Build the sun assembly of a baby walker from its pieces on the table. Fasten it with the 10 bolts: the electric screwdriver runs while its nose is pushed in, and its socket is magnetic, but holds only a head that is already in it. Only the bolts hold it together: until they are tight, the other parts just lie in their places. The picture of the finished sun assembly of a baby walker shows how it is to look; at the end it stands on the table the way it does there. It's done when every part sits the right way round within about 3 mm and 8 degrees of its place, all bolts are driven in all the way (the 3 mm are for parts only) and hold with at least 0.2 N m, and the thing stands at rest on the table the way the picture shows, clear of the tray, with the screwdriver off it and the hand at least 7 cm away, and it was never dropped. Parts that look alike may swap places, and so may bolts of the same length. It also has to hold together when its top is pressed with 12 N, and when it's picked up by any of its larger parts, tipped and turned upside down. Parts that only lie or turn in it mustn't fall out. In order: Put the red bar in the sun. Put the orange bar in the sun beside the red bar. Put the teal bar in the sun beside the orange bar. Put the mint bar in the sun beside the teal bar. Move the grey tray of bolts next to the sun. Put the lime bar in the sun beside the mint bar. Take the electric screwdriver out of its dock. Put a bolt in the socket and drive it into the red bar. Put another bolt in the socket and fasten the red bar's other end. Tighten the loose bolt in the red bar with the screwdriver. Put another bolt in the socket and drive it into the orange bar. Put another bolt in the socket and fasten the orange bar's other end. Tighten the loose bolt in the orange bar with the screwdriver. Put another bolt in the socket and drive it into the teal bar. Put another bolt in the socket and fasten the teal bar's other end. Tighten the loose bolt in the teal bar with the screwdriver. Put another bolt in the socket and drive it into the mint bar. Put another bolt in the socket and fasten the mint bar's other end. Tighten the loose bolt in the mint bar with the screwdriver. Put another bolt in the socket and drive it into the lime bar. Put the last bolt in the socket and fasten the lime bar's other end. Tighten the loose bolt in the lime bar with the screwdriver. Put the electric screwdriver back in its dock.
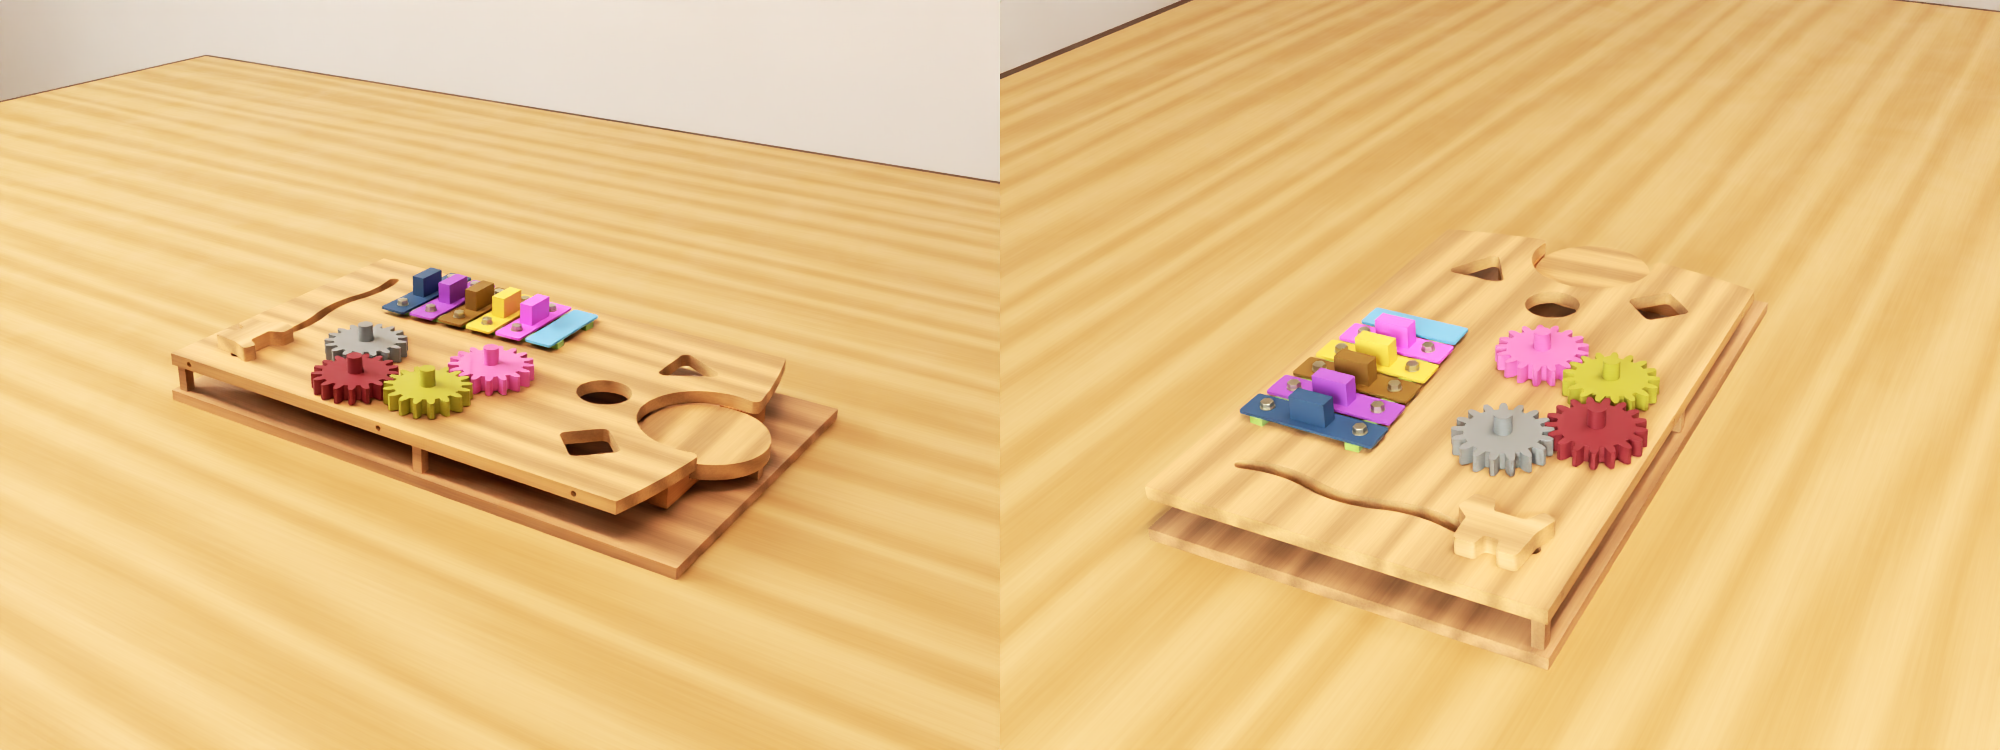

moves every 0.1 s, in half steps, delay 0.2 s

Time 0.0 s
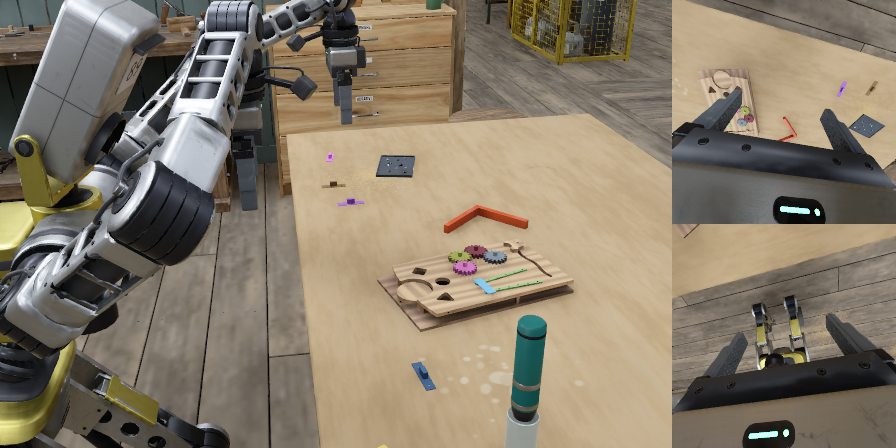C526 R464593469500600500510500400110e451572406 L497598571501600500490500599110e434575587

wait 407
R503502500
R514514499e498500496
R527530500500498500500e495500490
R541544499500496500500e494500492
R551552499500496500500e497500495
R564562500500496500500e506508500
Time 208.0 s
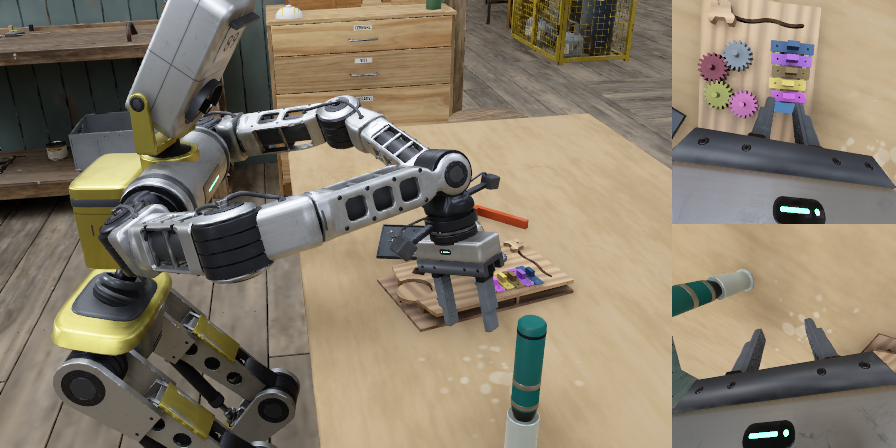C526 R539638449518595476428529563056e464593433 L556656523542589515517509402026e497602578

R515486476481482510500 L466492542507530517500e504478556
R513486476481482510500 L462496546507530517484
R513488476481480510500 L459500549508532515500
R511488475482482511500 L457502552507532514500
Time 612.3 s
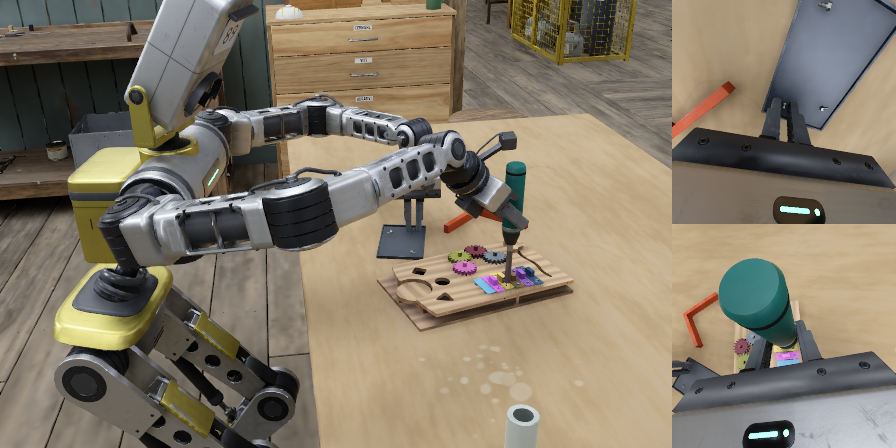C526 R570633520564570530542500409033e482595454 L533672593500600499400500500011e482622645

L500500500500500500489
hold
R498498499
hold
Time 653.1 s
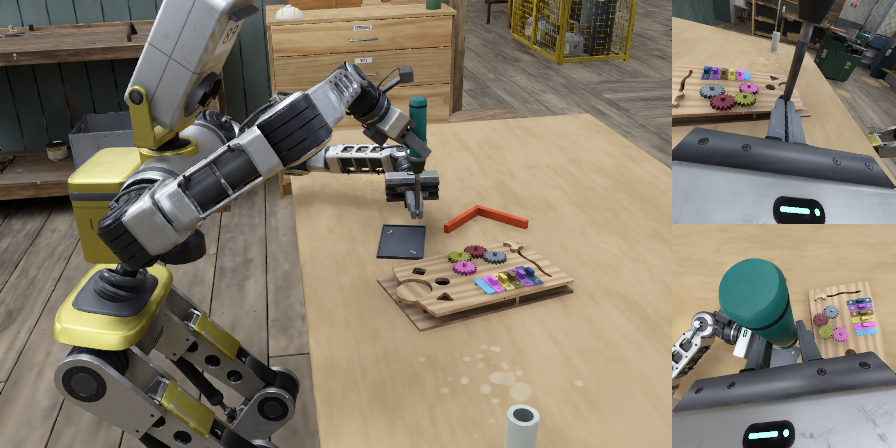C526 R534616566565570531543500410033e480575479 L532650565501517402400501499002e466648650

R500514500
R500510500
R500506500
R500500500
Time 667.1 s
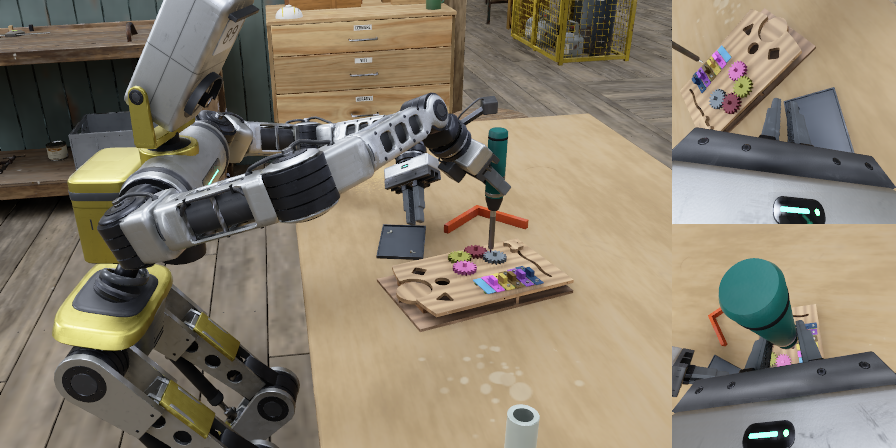C526 R566624530564570530542500409033e483590460 L531657568500575434429547552011e476636647

R501524496 L500510494524522484500
R500518500 L498510496524524484500
R500510500 L500512497523524486500
R500504500 L500512497523524489500
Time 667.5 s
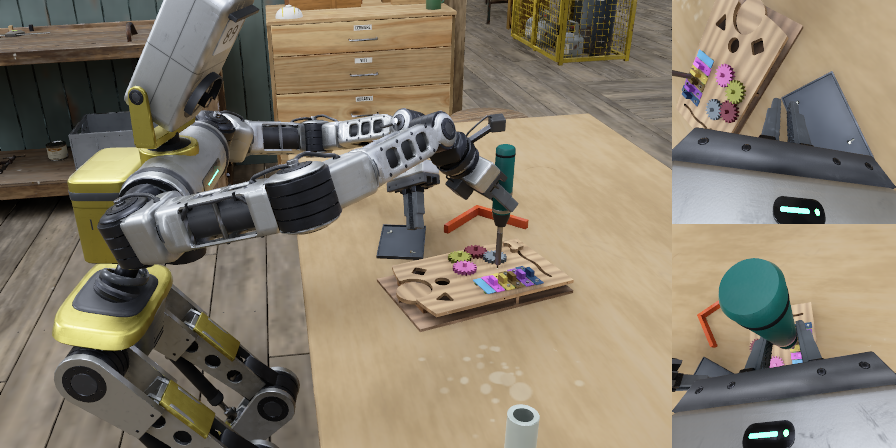C526 R567630529564570530542500409033e483592459 L531659567501586448445543571011e481634643

R498502499 L498510496525524490500
R498502499 L498510496525524490500
L498510496523524489500
R500500500 L498510499524526491500
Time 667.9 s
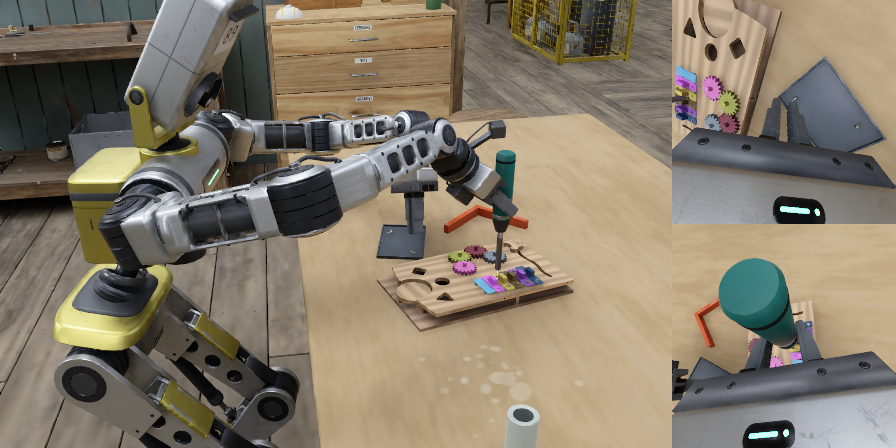C526 R567631529564570530542500409033e483593459 L531661566500593463461534586011e486631638

L498508499524526494500
R500500500 L500508500524526494500
L499508502524526494500
L499508504524528497500
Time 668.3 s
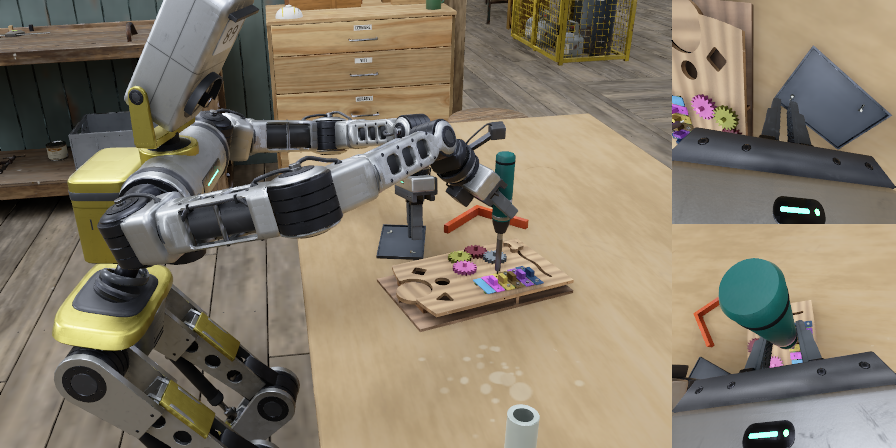C526 R567631529564570530542500409033e483593459 L531664565500598480481519596011e490629632

L499508504523526499500
L500510503517518499500
L499514502
L499514502
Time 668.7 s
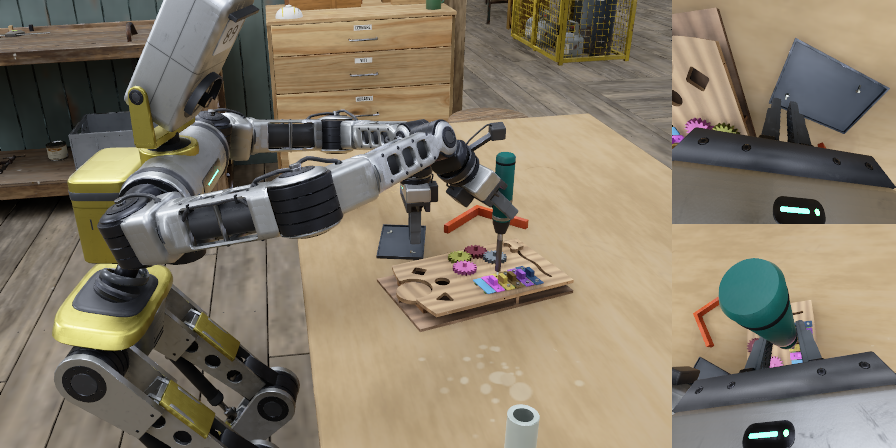C526 R567632529564571530542500409033e483593459 L531665566500600497501503600011e493627627

L500510500
L500506500
L500504500
hold
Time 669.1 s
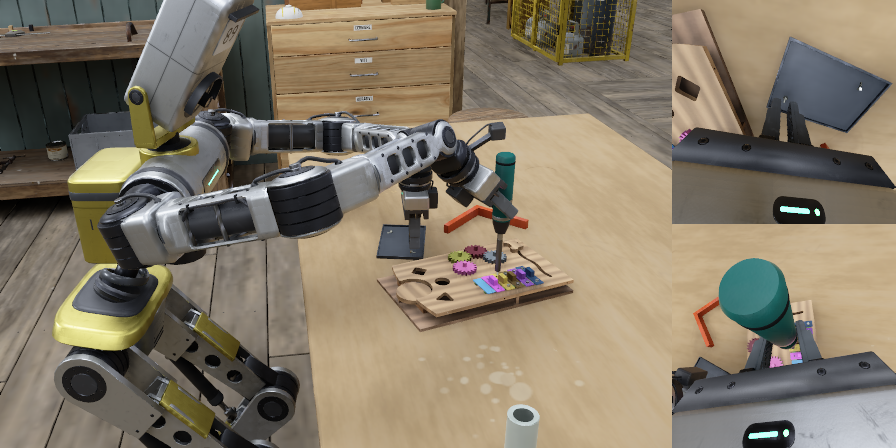C526 R567632529564571530542500409033e483593459 L531668566500600499502501600011e493628627

hold
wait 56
R497498500 L497504500
R497500500 L497508500
R498502499 L499510502
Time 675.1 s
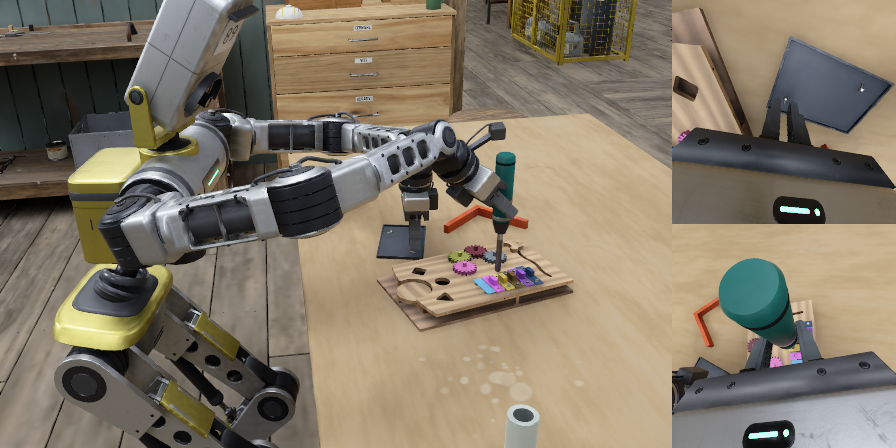C526 R567632529564571530542500409033e483593459 L531669566500600499502501600011e493628627

L500510500
R500502500 L500508500
L499506502
L499504502
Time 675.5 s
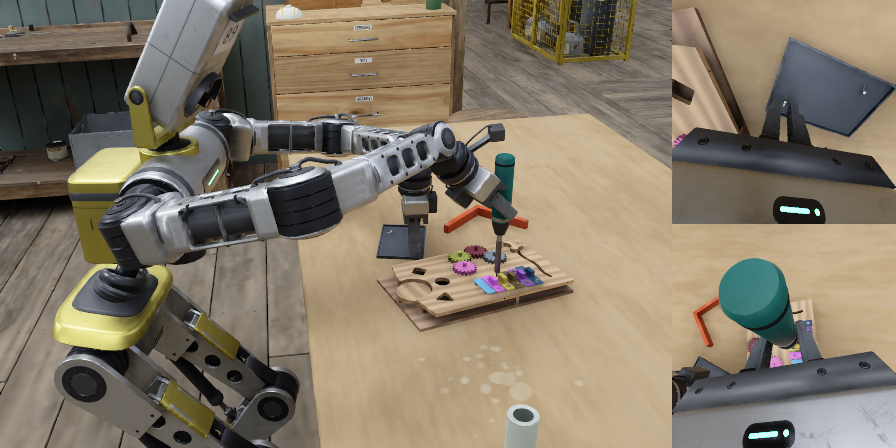C526 R567632529564570530542500409033e483593458 L530671566501600499502501600011e492629627

R500498500 L500504500
hold
R497500500 L500502500
L500502500
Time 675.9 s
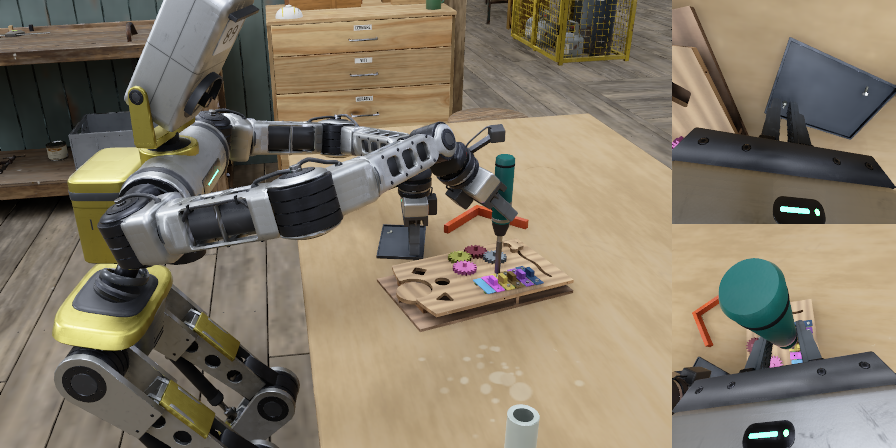C526 R567633529564570530542500409033e483594458 L530672566500600499502501600011e492629627

R498500499 L500502500500500500489
hold
R500500500
R500500500
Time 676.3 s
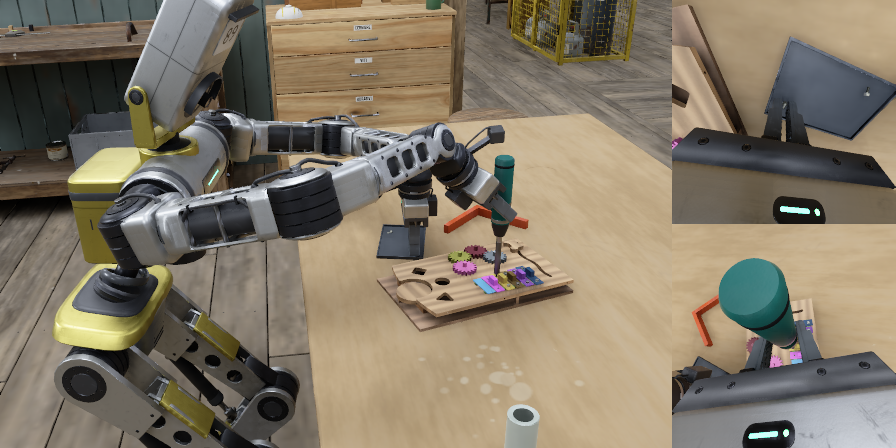C526 R567633529564570530542500409033e483594458 L530672566500600499502501600006e492629627

R500500500
hold
hold
hold
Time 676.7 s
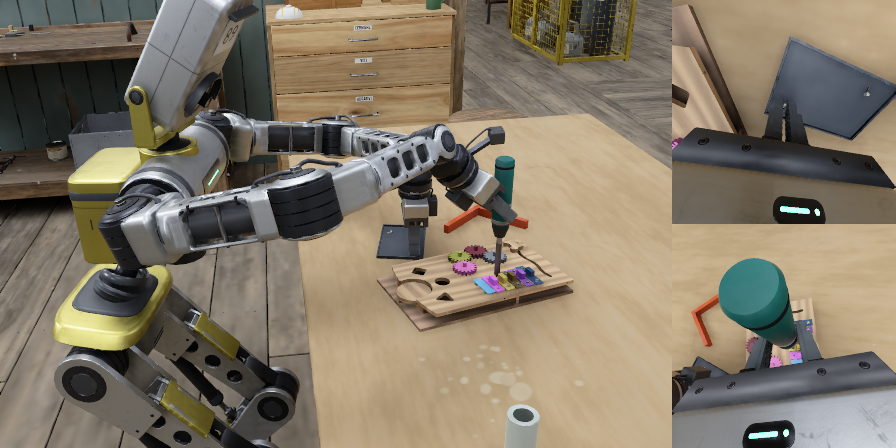C526 R567634529564571530542500409033e483594458 L530672566500600499502501600006e492629627

R498498499
hold
R500500500
hold
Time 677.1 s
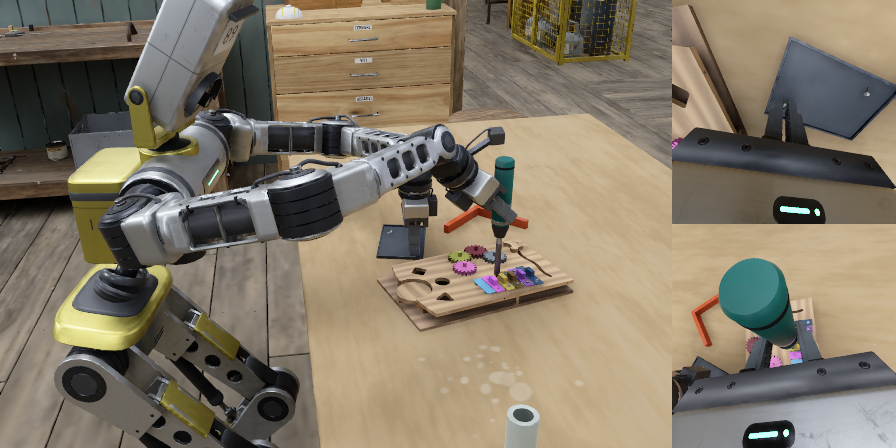C526 R567634529564570530542500409033e483594458 L530672566500600499502501600006e492629627

R500498503
hold
R499500502
R497500500
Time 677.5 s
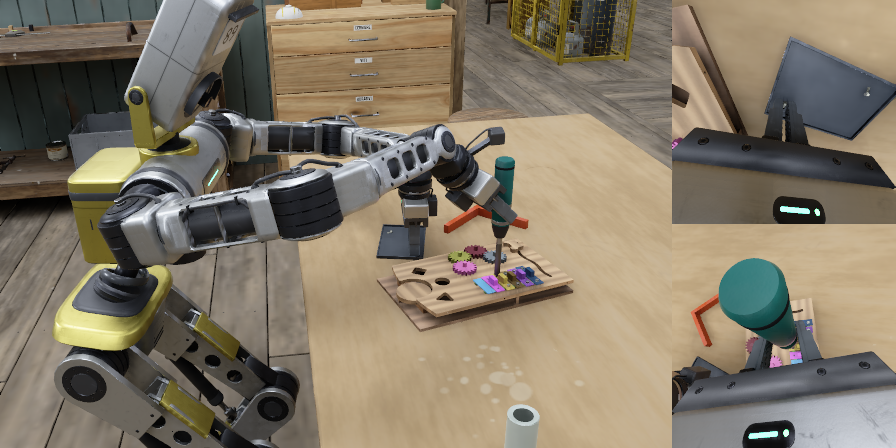C526 R567634529564571530542500409033e484594459 L530672566500600499502501600006e492629627

R498500499
R500500497
R503500500
R502500501
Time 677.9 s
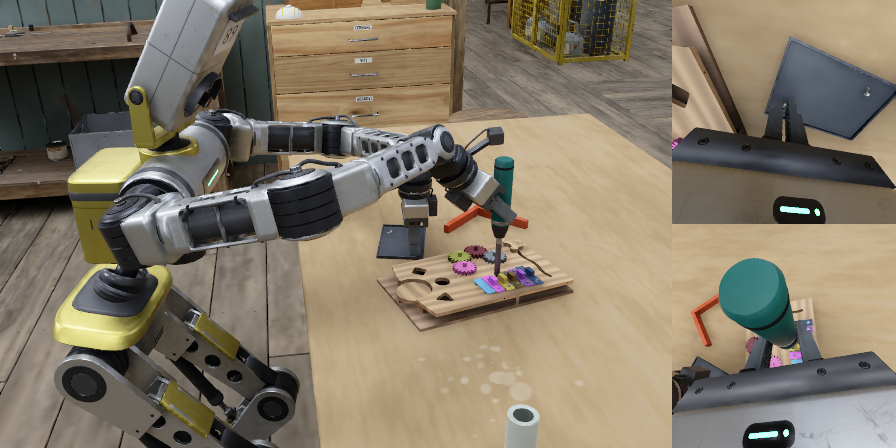C526 R567634529564570530543500409033e483594458 L530672566500600499502501600006e492629627

R500500503
hold
R499500502
hold
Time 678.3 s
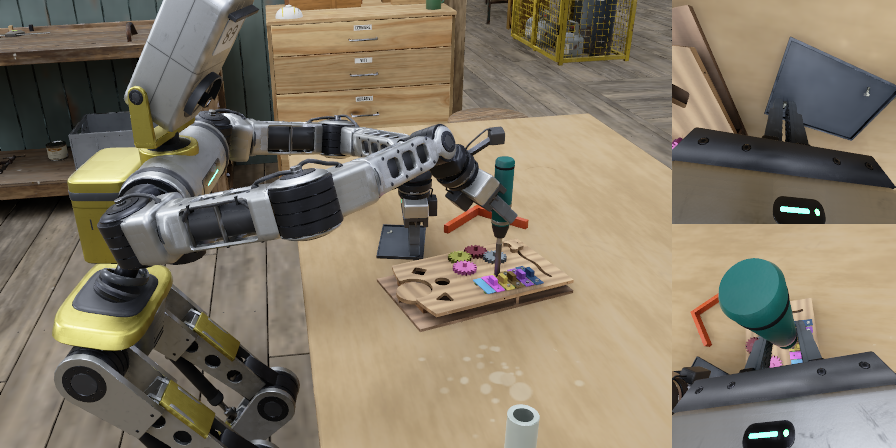C526 R567634529564571530542500409033e484594459 L530672566500600499502501600006e492629627

R500500500
hold
hold
hold
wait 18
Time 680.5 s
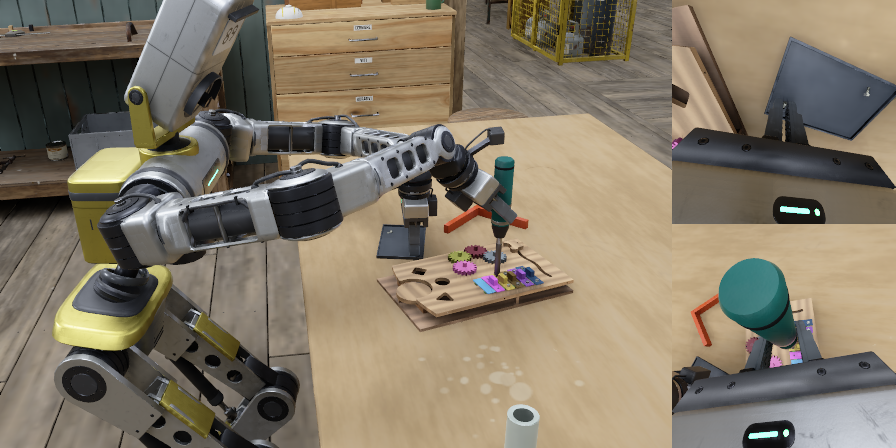C526 R567634529564570530542500409033e483594458 L530672566500600499502501600006e492629627

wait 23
R500502500 L500498500
R500504500 L497492500
R500508500 L496488502
R500510500 L492492503
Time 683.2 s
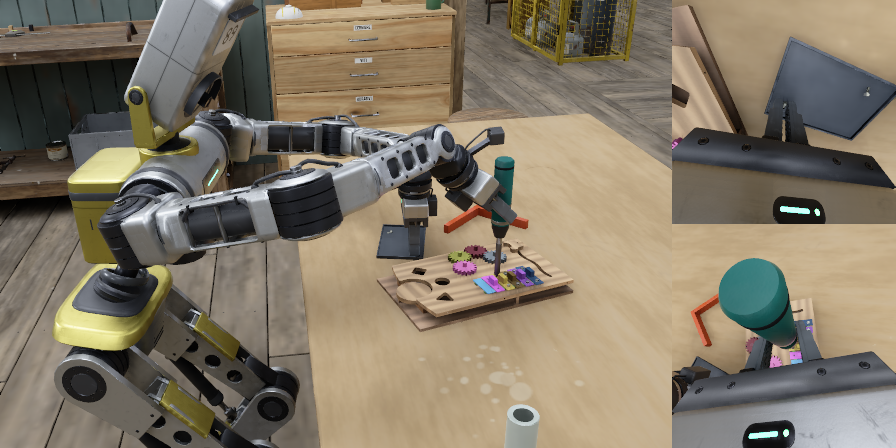C526 R567634529564570530542500409033e483594458 L530672566500600499502501600006e492629627

R500510500 L489500504
R500510500 L492506503
R500510500 L499508502
L500506500
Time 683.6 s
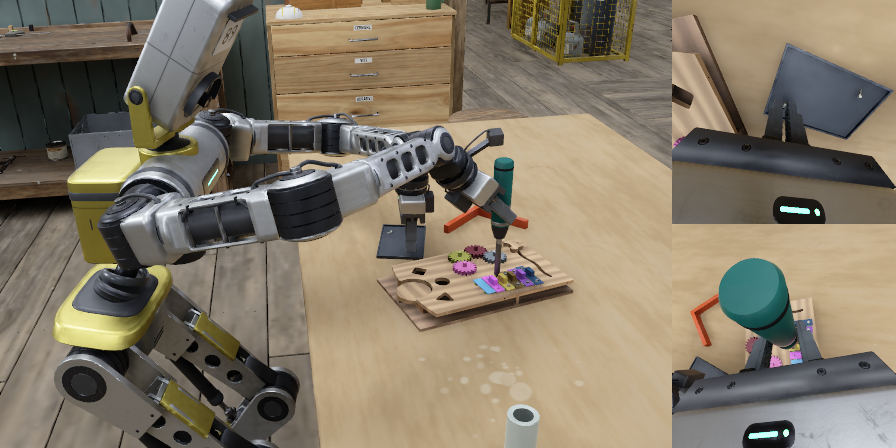C526 R567634529565570530542500409033e483594458 L528670567501600499502501600006e492629629

L500504500
R500510500 L500504500
L500504500500500500515
L500502500500500500506
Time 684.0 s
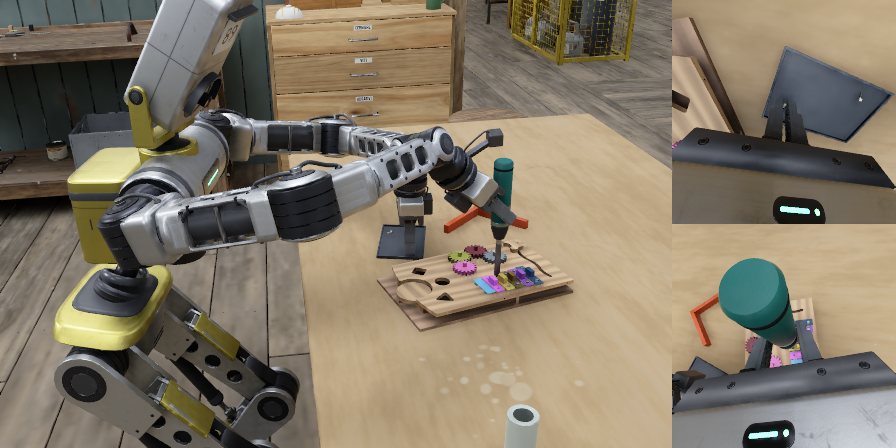C526 R566634529565570530542500409033e483594458 L528672567501600499502501600006e491629629

R501510498
hold
hold
R500508500
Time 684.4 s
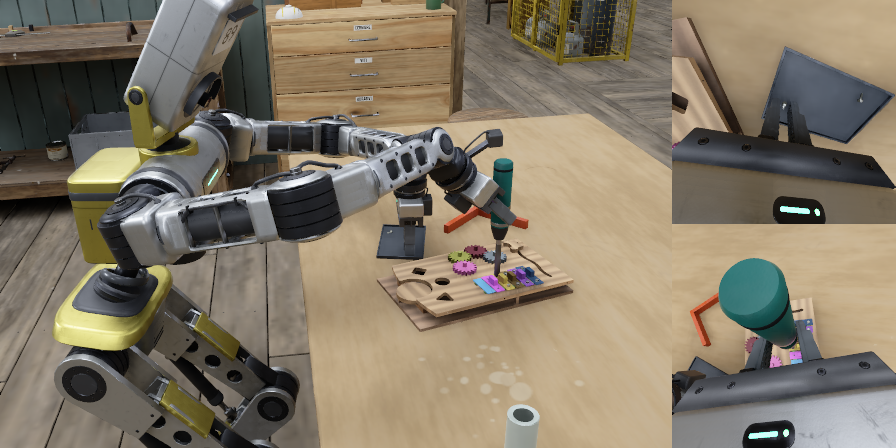C526 R566635529565570530543500410033e483594458 L528672567501600499502501600012e491629629

L501498498
L502488501
R500510500 L502480501
L506474500
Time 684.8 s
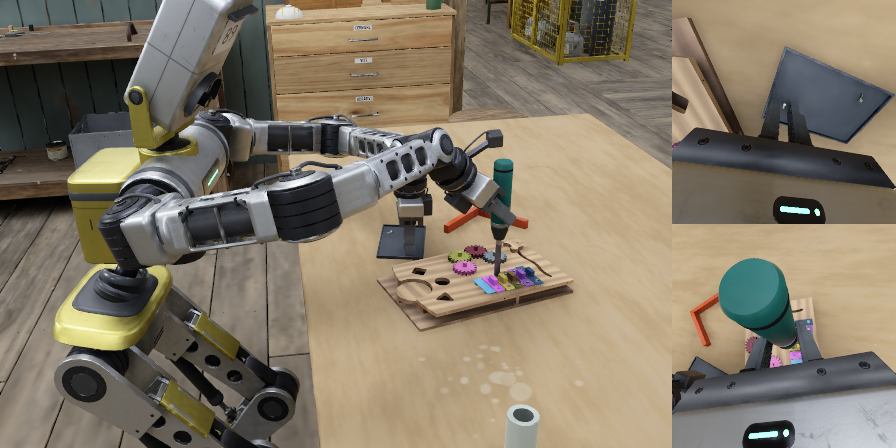C526 R566635529565570530542500409033e483594458 L528671567501600499502501600012e492629629

L507476498
L507490498
R500510500 L506504500
L504508501
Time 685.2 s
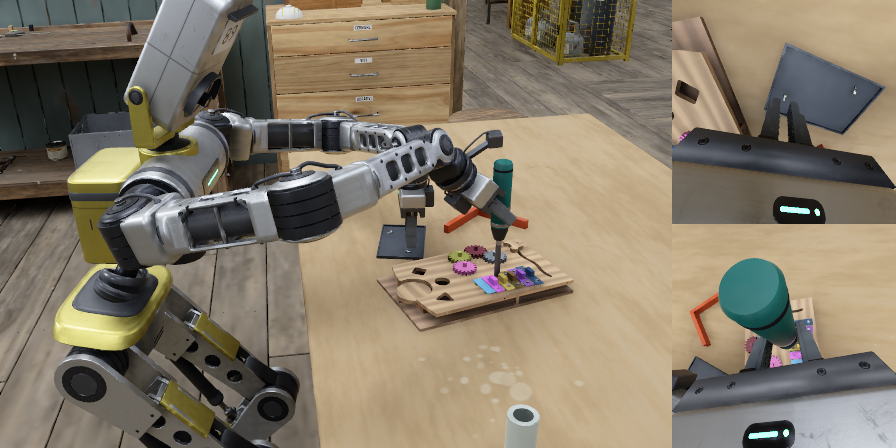C526 R566635529565570530542500409033e483595458 L529666567501600499502501600012e492627628

L502506501
L500506500
R501510498 L500504500500500500503
L500504500
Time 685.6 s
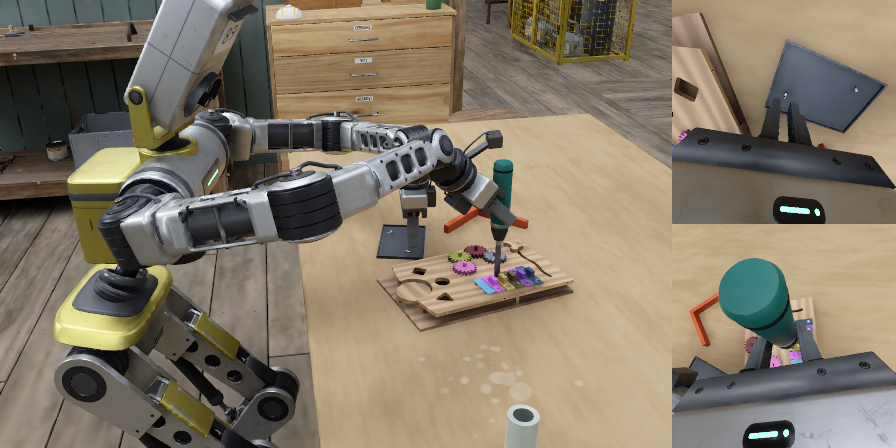C526 R566635529565570530542500409033e483595458 L530668567500600499502501600012e492627628

R500510500 L500502500500500500494
L503502500
L503502500
hold
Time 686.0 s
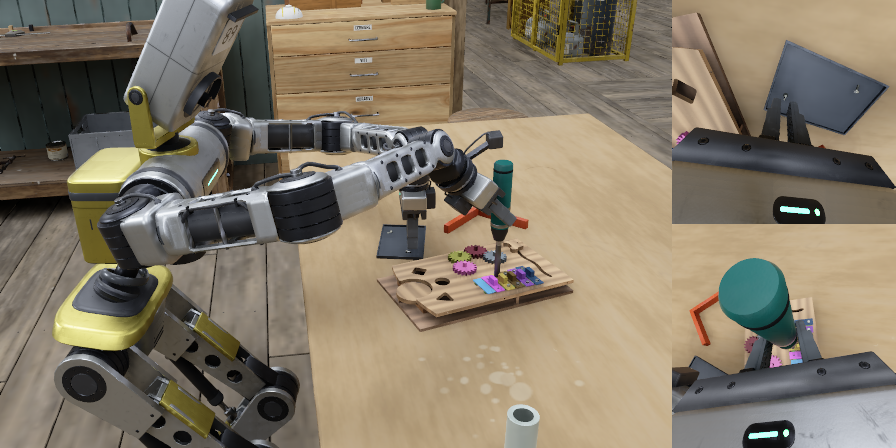C526 R566635529565570531543500410033e483595458 L530668567500600499502501600008e492628628

L500502500
R500510500
hold
hold
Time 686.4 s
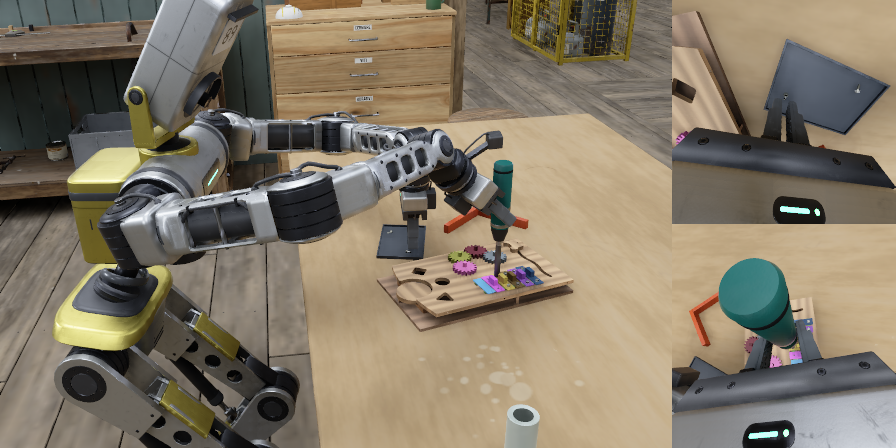C526 R566635529565570530543500409033e483595458 L530669567500600499502501600008e492628628

hold
R500506500
R500502500
R500500500
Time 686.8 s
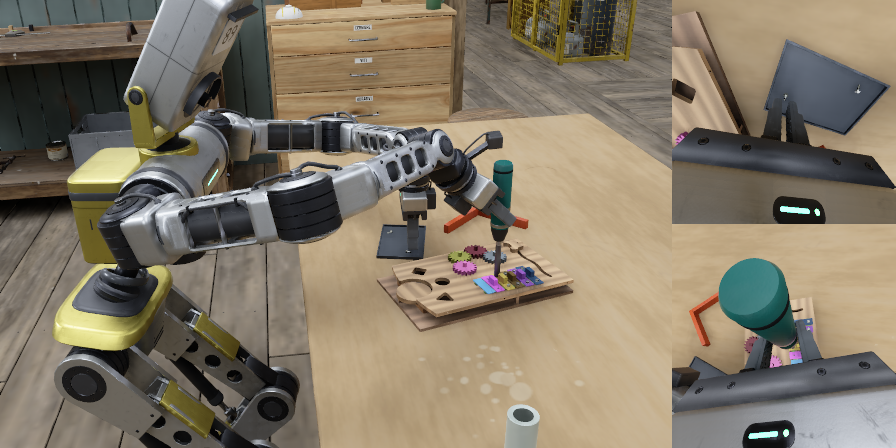C526 R566635529565570530543500409033e483595458 L530669567501600499502501600008e492628628

R500500500
R500500500
hold
hold
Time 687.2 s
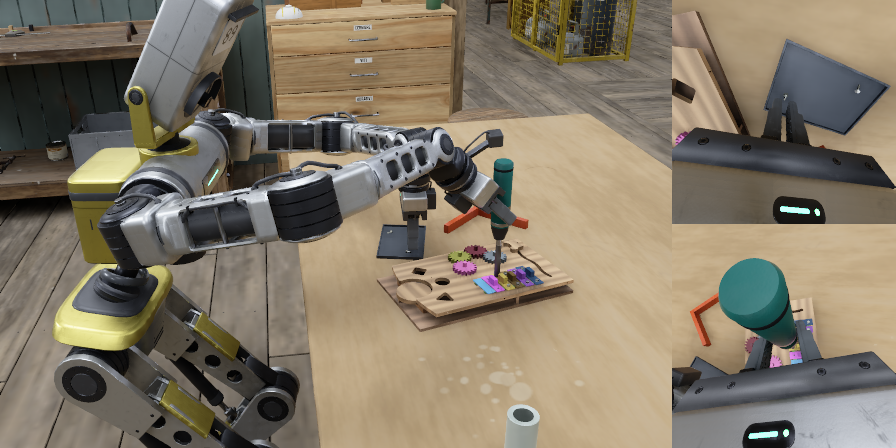C526 R567634529565570530542500409033e483594458 L530669567500600499502501600008e492628628

hold
hold
hold
hold
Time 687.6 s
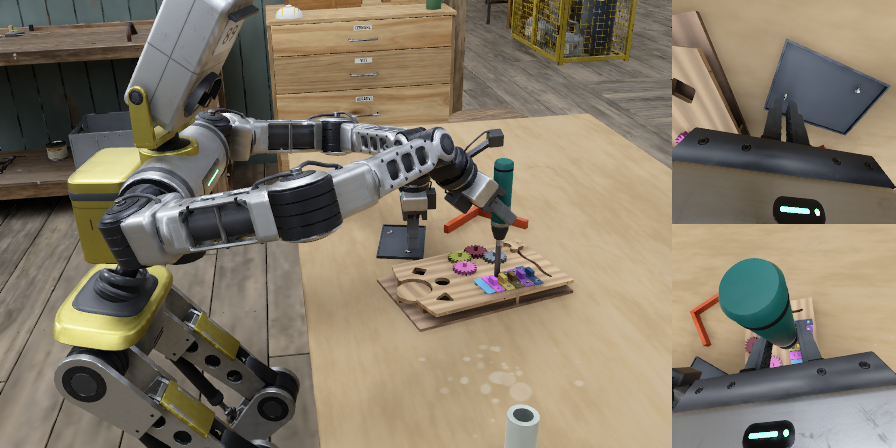C526 R567634529565570530542500409033e483594458 L530669567500600499502501600008e492628628

hold
hold
hold
hold
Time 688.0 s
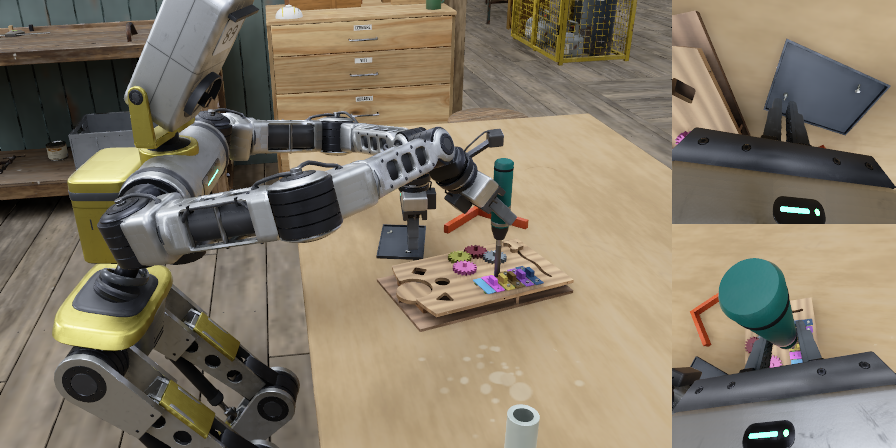C526 R567634529565570530542500409033e483594458 L530669567500600499502501600008e492628628

hold
hold
hold
hold
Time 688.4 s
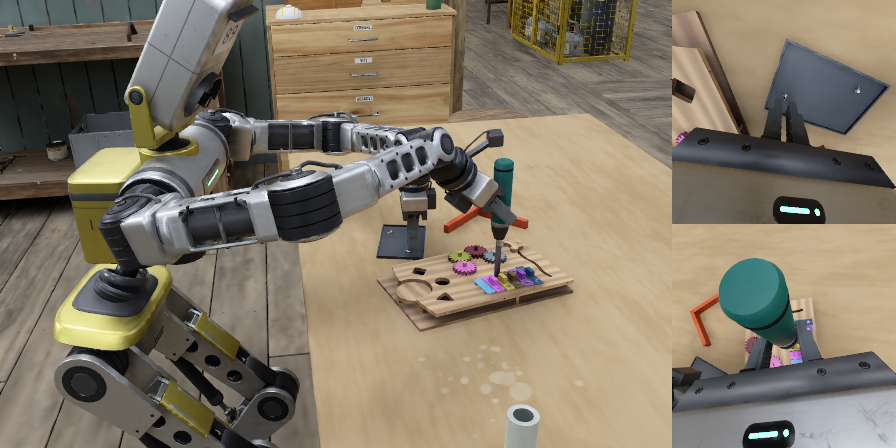C526 R567634529565570530542500409033e483594458 L530669567500600499502501600008e492628628

hold
hold
hold
hold
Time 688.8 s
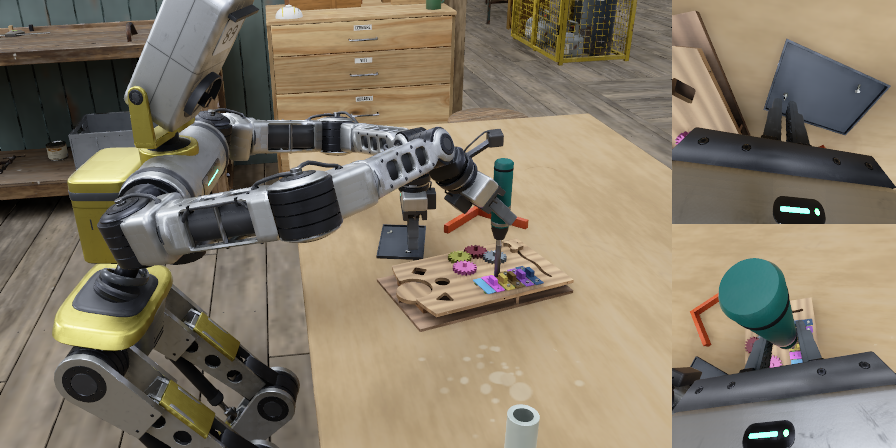C526 R567634529565570530542500409033e483594458 L530669567500600499502501600008e492628628

hold
hold
hold
hold
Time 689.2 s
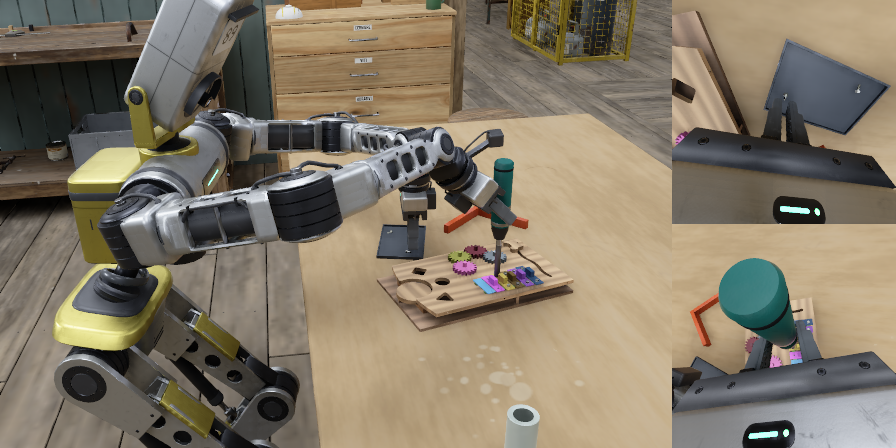C526 R567634529565570530542500409033e483594458 L530669567500600499502501600008e492628628

hold
hold
hold
hold
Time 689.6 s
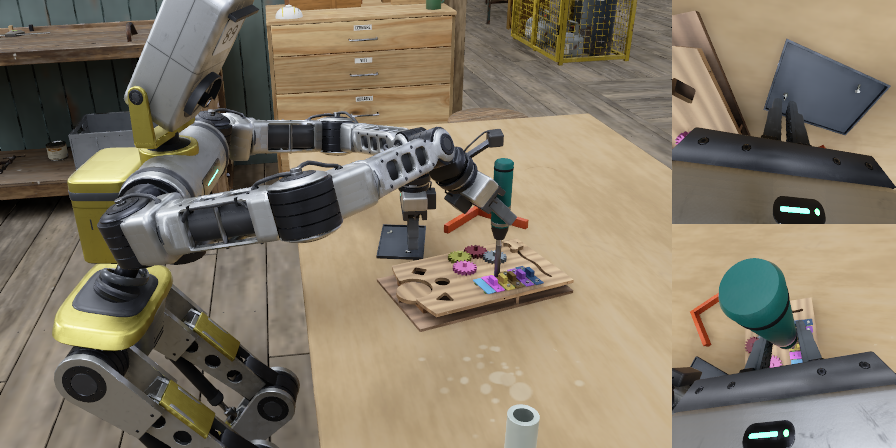C526 R567634529565570530542500409033e483594458 L530669567500600499502501600008e492628628

hold
hold
hold
hold
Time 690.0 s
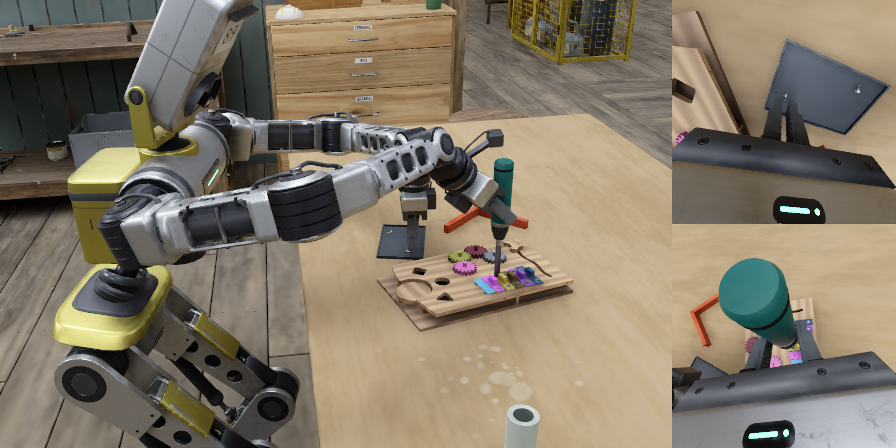C526 R567634529565570530542500409033e483594458 L530669567500600499502501600008e492628628

hold
hold
hold
hold
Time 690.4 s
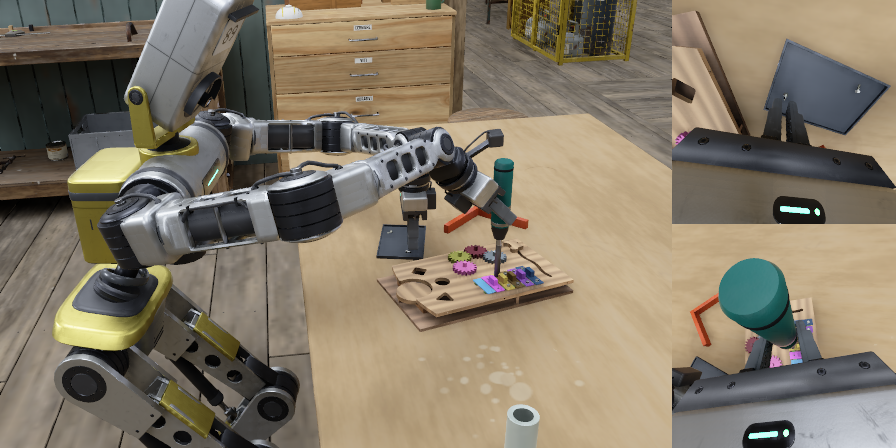C526 R567634529565570530542500409033e483594458 L530669567500600499502501600008e492628628

hold
hold
hold
hold
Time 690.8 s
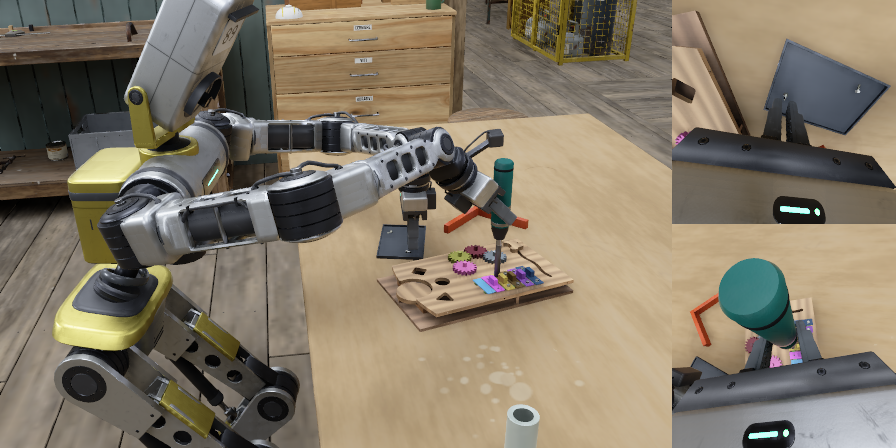C526 R567634529565570530542500409033e483594458 L530669567500600499502501600008e492628628

hold
hold
hold
hold
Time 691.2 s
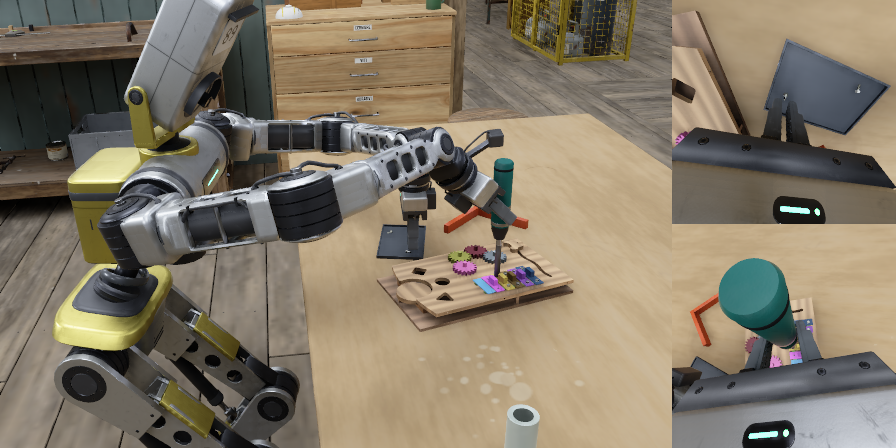C526 R567634529565570530542500409033e483594458 L530669567500600499502501600008e492628628

hold
hold
hold
hold
